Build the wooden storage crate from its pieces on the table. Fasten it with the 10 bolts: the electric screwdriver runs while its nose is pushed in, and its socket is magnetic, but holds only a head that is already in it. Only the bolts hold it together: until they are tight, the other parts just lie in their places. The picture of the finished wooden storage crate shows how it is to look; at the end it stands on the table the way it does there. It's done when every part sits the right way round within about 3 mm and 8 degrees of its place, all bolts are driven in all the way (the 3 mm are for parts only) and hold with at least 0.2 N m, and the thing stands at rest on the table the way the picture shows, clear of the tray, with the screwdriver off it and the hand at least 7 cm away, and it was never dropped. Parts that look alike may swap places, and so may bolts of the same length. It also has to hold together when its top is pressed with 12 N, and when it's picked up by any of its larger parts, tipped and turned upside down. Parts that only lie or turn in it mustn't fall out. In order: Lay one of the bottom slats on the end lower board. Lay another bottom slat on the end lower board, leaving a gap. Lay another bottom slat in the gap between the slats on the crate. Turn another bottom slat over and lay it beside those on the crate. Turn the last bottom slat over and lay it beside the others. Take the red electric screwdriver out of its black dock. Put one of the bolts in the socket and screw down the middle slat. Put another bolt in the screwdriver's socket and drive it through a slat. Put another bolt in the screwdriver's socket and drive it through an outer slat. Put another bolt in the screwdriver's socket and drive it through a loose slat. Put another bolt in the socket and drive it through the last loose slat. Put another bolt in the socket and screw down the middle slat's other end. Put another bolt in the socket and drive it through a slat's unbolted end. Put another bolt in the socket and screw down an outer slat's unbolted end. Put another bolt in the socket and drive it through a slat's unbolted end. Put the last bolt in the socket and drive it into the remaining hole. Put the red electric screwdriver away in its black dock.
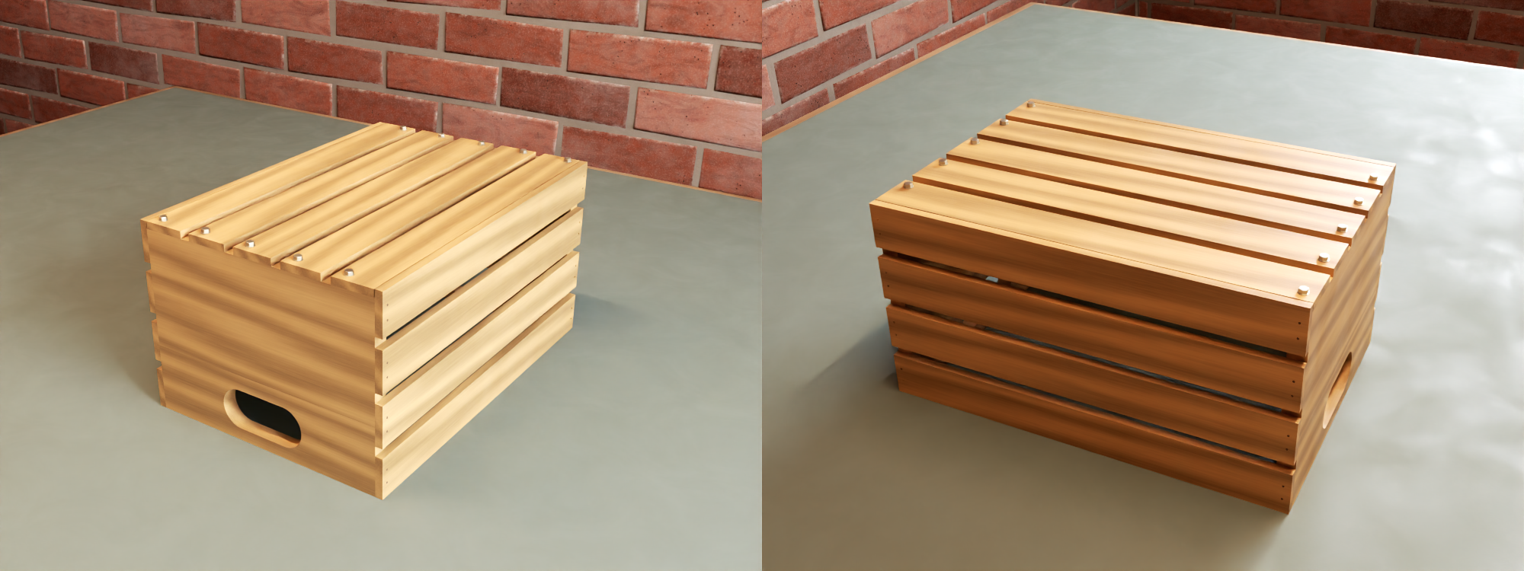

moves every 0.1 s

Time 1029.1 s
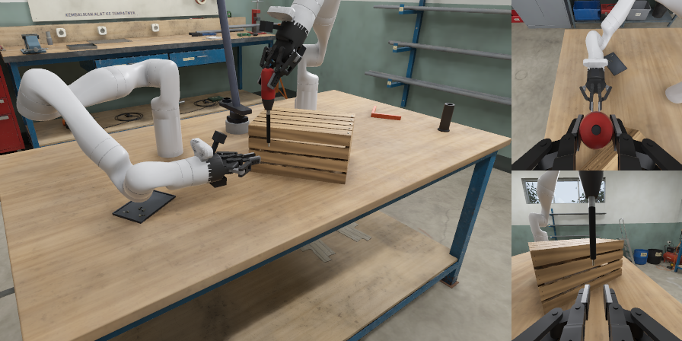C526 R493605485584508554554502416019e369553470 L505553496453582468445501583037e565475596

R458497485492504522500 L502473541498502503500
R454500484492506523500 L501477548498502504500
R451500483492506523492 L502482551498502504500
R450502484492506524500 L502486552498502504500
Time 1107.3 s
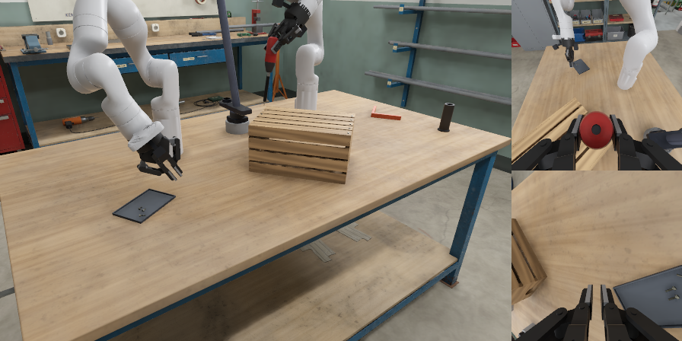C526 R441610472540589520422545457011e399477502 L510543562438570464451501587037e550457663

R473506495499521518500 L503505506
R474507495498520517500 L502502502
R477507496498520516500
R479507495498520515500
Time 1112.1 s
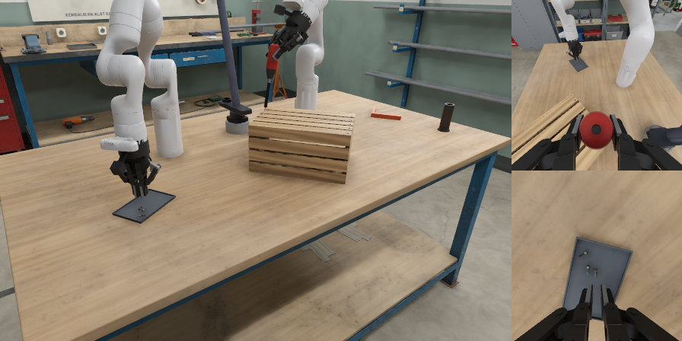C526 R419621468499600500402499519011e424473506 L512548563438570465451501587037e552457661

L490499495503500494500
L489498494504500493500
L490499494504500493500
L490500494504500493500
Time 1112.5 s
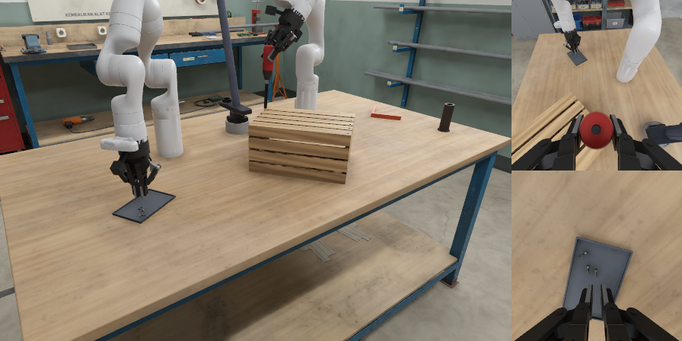C526 R419621468499600500402499519011e424473506 L507548561445578469451501587037e555457659

L492500495503500495500
L496499497
L499498499500500499500
L500499500
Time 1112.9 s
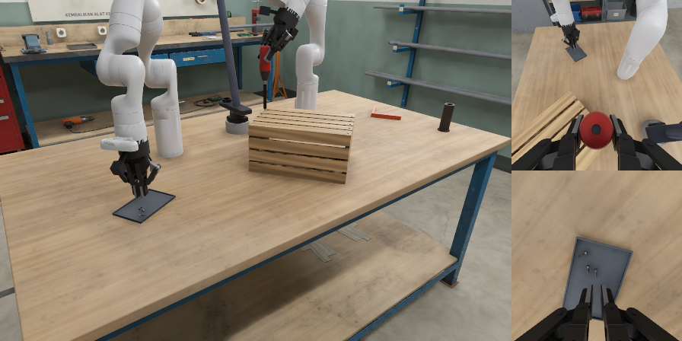C526 R419621468499600500402499519011e424473506 L505549559449581471451500587037e558457656

hold
hold
hold
L501501500
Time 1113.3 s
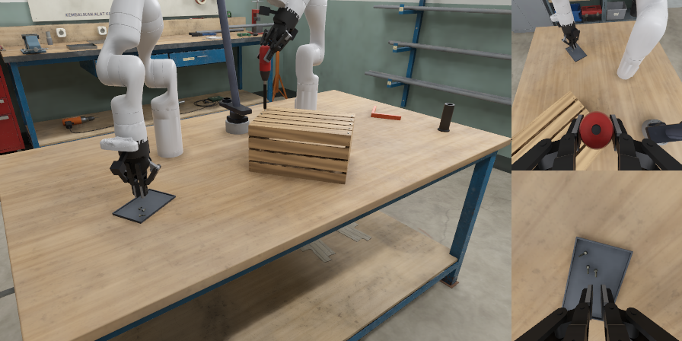C526 R419621468499600500402499519011e424473506 L505549559449581471451501587037e558457656

L501505500
L500506500
L500505500
hold
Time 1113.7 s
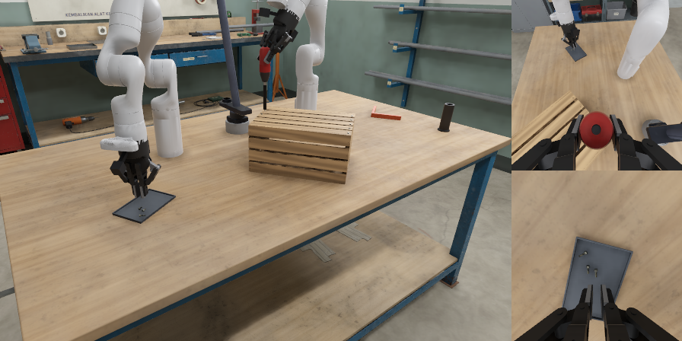C526 R419621468499600500402499519011e424473506 L505550559449581471451500587037e559457655

hold
hold
hold
hold
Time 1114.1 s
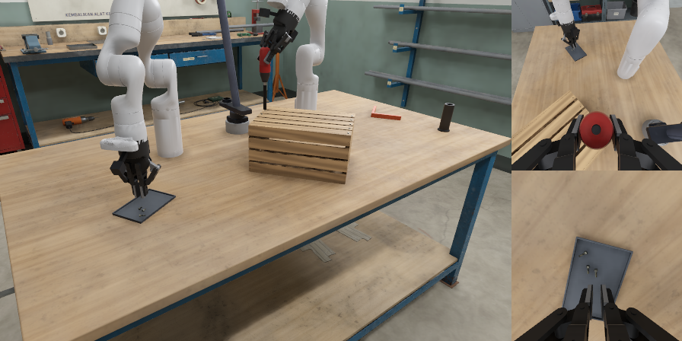C526 R419621468499600500402499519011e424473506 L505550559449581471451500587037e559457655

hold
L501505501
hold
hold
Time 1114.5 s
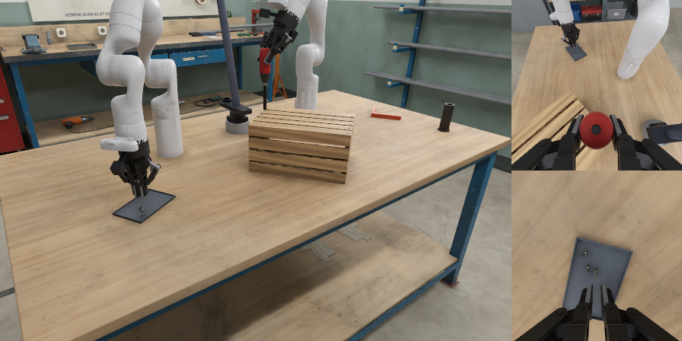C526 R419621468499600500402499519011e424473506 L505550559449581471451500587037e558457655

L500504500
L500505500
hold
L501505501
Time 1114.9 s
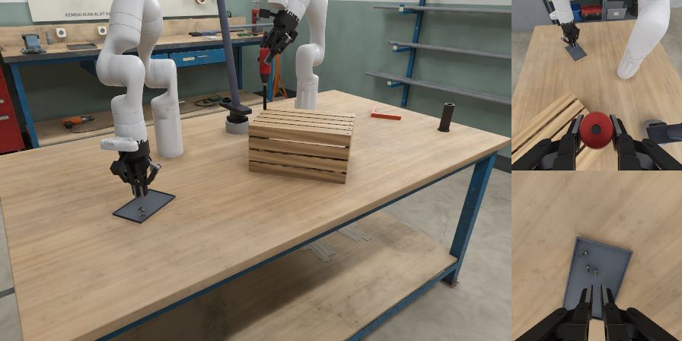C526 R419621468499600500402499519011e424473506 L505550559449581472451500587037e559457654

hold
hold
hold
L500505501
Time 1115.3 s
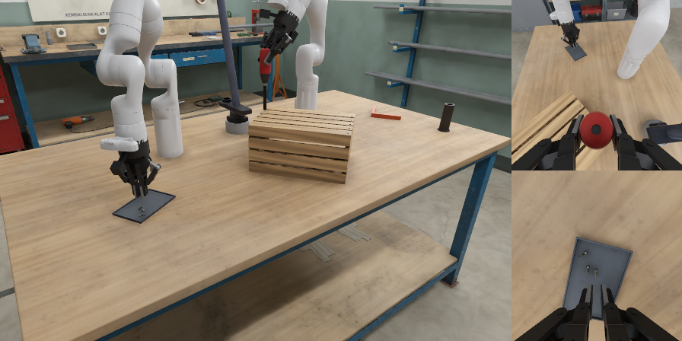C526 R419621468499600500402499519011e424473506 L505551559449581471451500587037e559457654

hold
hold
hold
hold
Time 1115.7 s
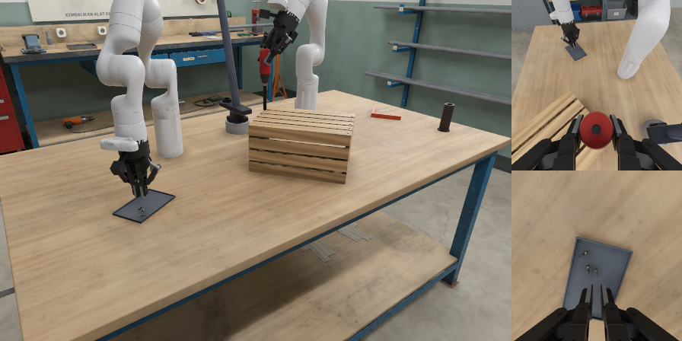C526 R419621468499600500402499519011e424473506 L505551559449581471451500587037e559457654

hold
L501505500
hold
hold
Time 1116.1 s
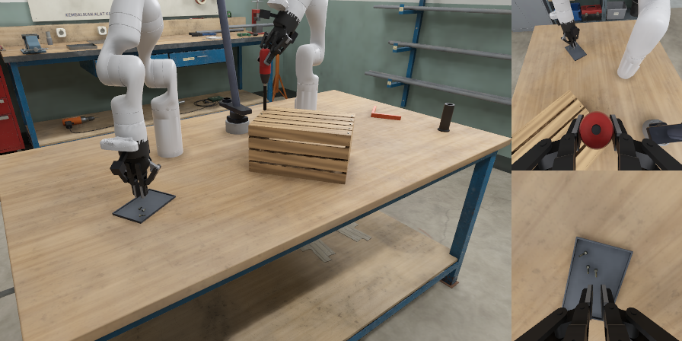C526 R419621468499600500402499519011e424473506 L505551559449581472451500587037e559457654

hold
hold
L500504501
hold
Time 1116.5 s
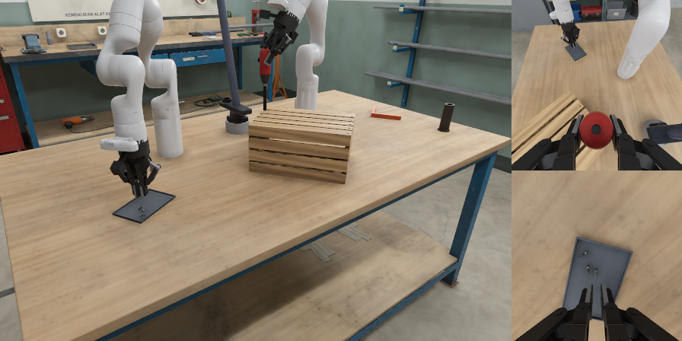C526 R419621468499600500402499519011e424473506 L505551559449581472451500587037e559457654

L500505501
hold
hold
hold
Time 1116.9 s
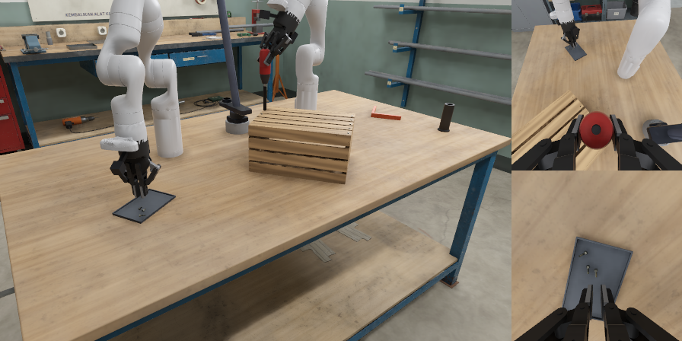C526 R419621468499600500402499519011e424473506 L505551559449581471451500587037e559457654

hold
hold
hold
L501505501
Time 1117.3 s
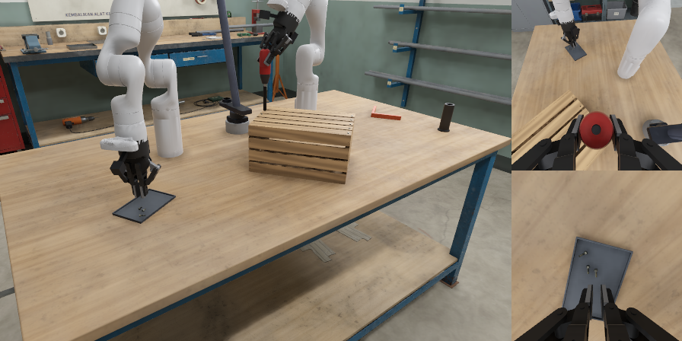C526 R419621468499600500402499519011e424473506 L505551559449581471451500587037e559457654

hold
hold
L500505500
hold
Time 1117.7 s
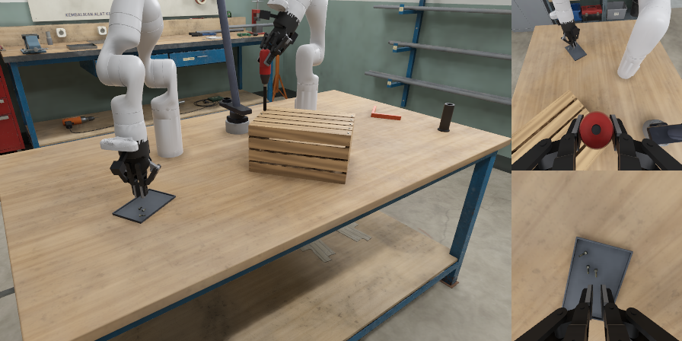C526 R419621468499600500402499519011e424473506 L505551559449581471451500587037e559457654

hold
hold
hold
hold
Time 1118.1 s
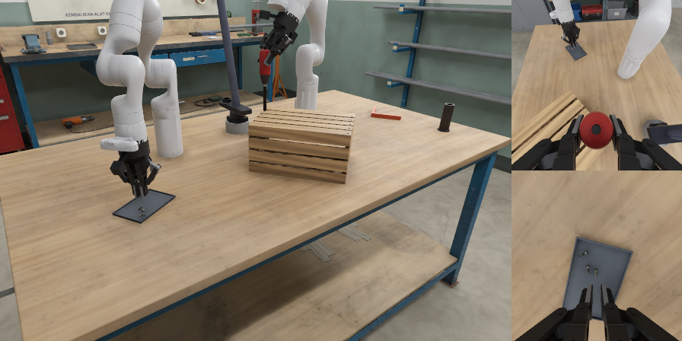C526 R419621468499600500402499519011e424473506 L505551559449581471451500587037e559457654

hold
hold
L500506501
hold
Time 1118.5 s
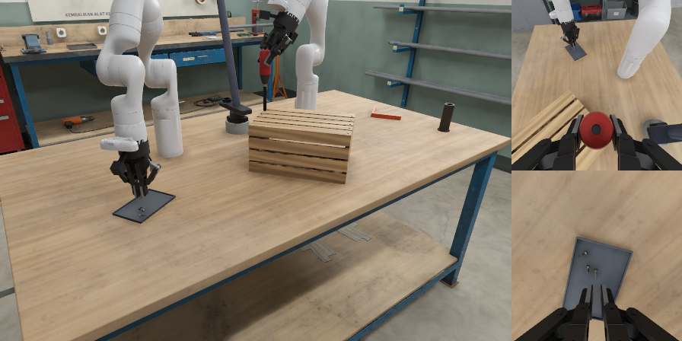C526 R419621468499600500402499519011e424473506 L505551559449581472451500587037e559457654

hold
hold
hold
L501505500
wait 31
R500501500500500500503
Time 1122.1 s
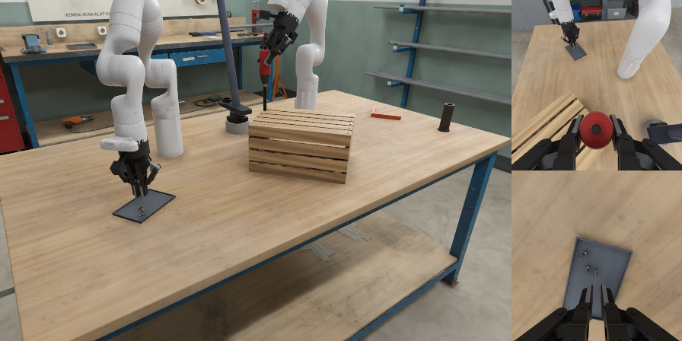C526 R419621468499600500402499519011e424473506 L505551559449581471451500587037e559457654

R500503499500500500503
R500505500500500500503
R499506499500500500503
R499506499500500500503
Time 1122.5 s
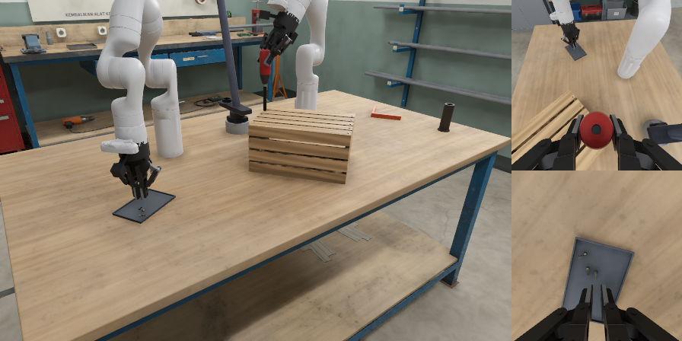C526 R419623468499600500402499519011e424474504 L505551559449581471451500587037e559457654

R500506499500500500503
R500506499500500500494
R500506499
R500505499
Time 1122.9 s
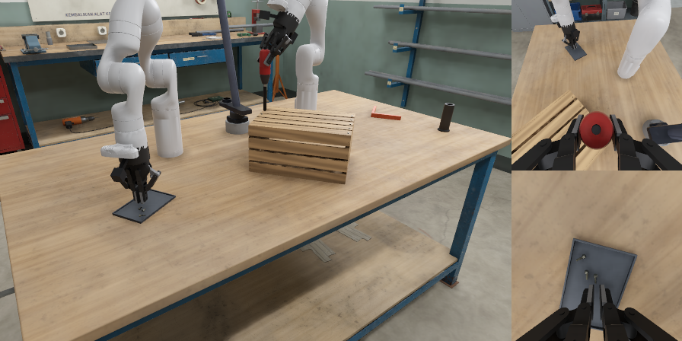C526 R419626467499600500402499519008e424476502 L505551559449581471451500587037e559457654

R500505499
R500505500
R500505500
R500505500
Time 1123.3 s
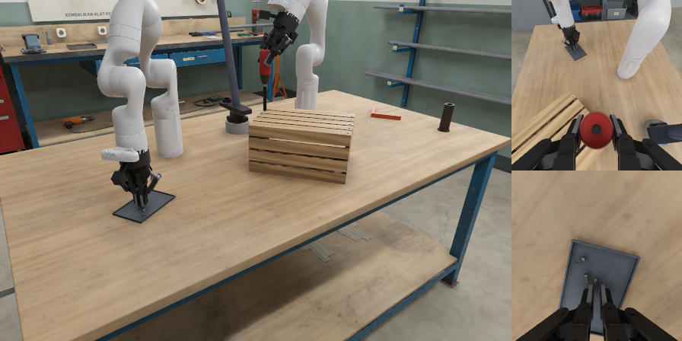C526 R419627467499600500402499519008e424477500 L505551559449581471451500587037e559457654

R500505500
R500505500
R500500500
hold
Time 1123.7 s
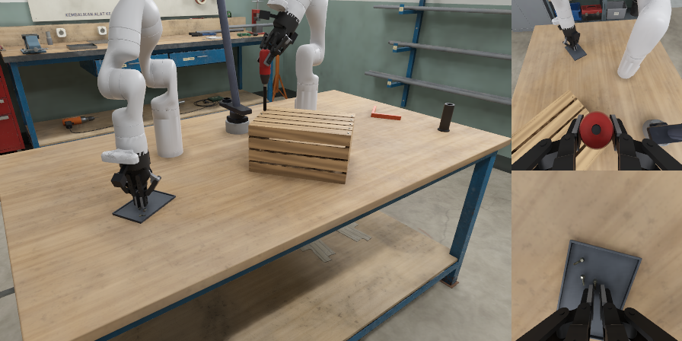C526 R419629467499600500402499519008e423477499 L505551559449581471451500587037e559457654

hold
hold
hold
hold
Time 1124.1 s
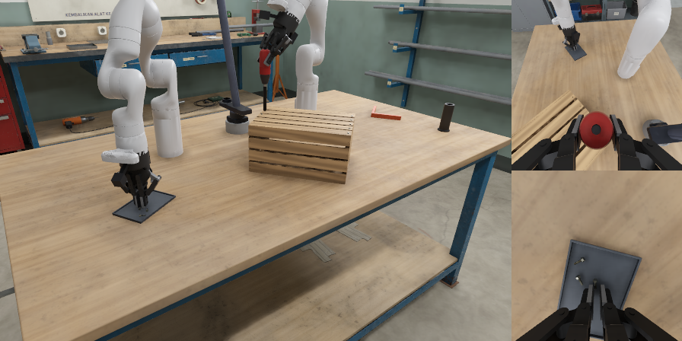C526 R419629467499600500402499519008e423477499 L505551559449581471451500587037e559457654

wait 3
R500497500
R500492500500500500503
R501489500
R501488502
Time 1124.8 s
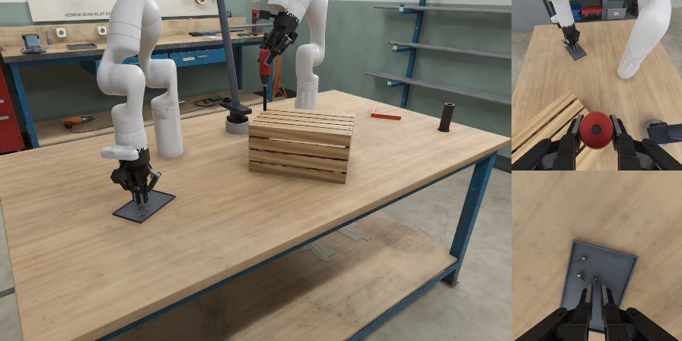C526 R419626467499600500402499519011e424476502 L505551559449581471451500587037e559457654

R501488502
R501488502
R501493501
hold
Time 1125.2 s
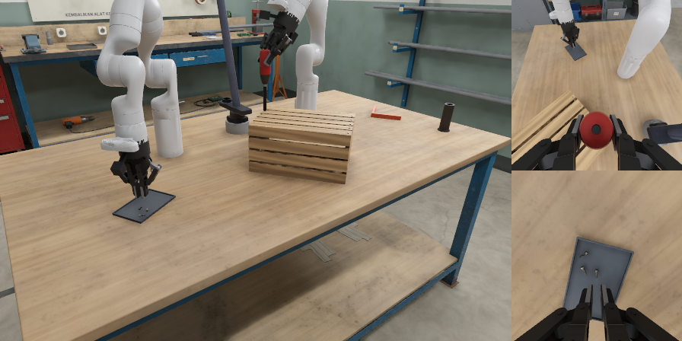C526 R420621468499600499402499519011e424473506 L505551559449581471451500587037e559457654

R500500500
hold
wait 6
L500505501
hold
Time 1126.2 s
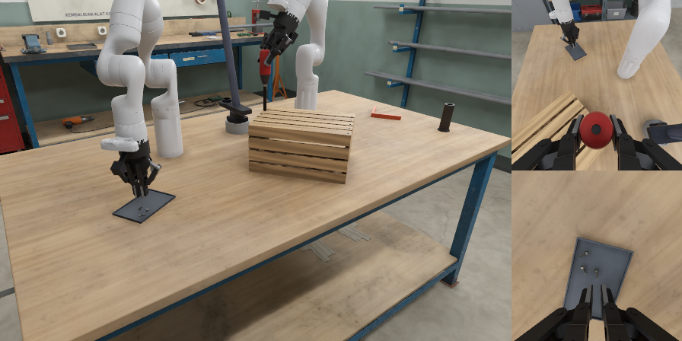C526 R420621468499600500402499519011e424473506 L505551559449581472451500587037e559457654

hold
hold
hold
hold
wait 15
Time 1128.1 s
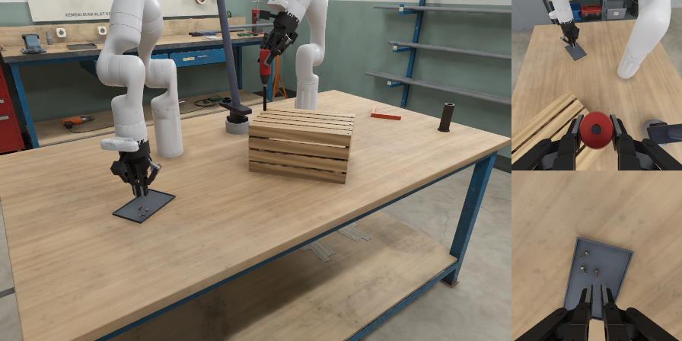C526 R420621468499600500402499519011e424473506 L505551559449581472451500587037e559457654

hold
hold
hold
hold
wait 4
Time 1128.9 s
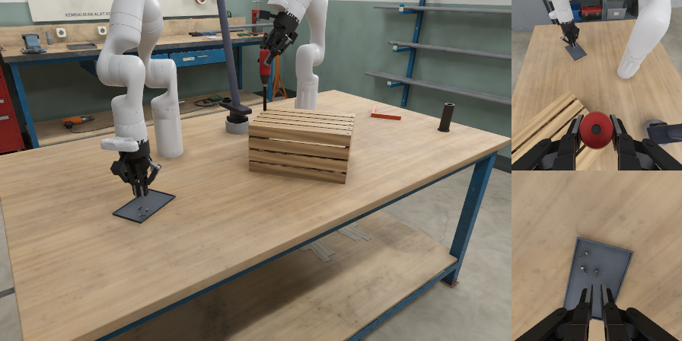C526 R420621468499600500402499519011e424473506 L505551559449581471451500587037e559457654

hold
hold
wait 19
R500501500500499500500
R500503500500497500500
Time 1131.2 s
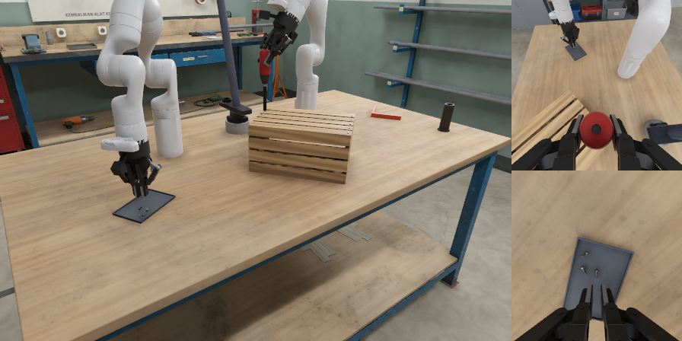C526 R420621468499600500402499518011e424473506 L505551559449581471451500587037e559457654

R499505500500495500500
R499506500500494500500
R499506499500494500500
R500506499500494500500
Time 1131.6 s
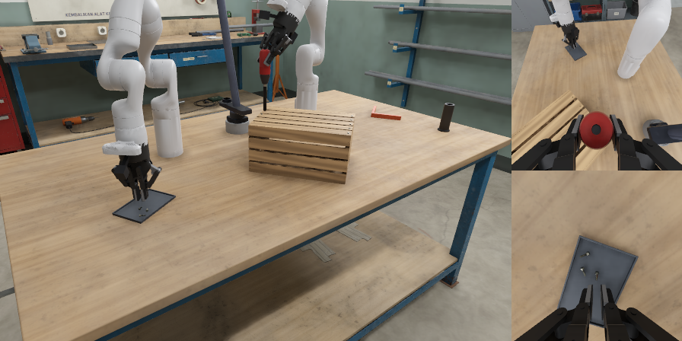C526 R419624468499600500400499510011e423474503 L505551559449581471451500587037e559457654

R500506499500494500500
R500506499500494500500
R500506499500494500500
R500505499500495499500
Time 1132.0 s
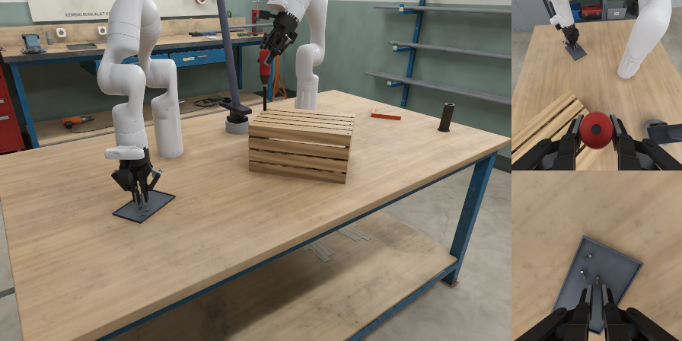C526 R420626467499600500400499500011e422476501 L505551559449581471451500587037e559457654

R500505499
R499505500
R500505501
R500504501
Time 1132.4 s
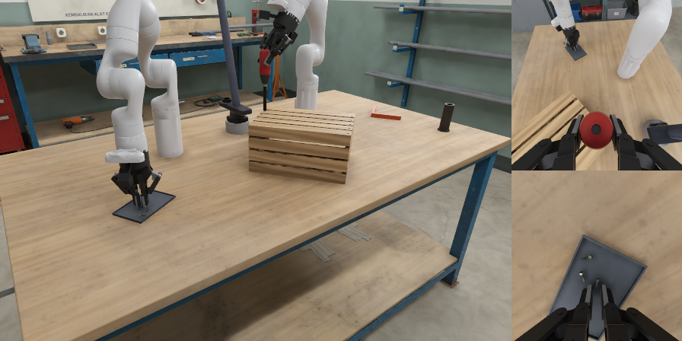C526 R419629467500600500400500500011e421477499 L505551559449581471451500587037e559457654

R500504500
R500504501
R500500500
hold
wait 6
